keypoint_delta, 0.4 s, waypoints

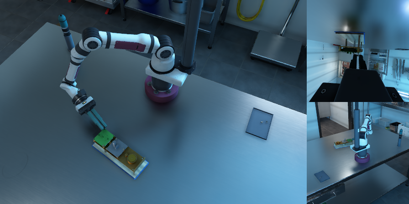R -219 1050 613, 66 31 -69, 73 -1 69, 6. Camera 1128, 0 82 58, 100 0 0

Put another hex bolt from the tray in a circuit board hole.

R500503499505501505496501497
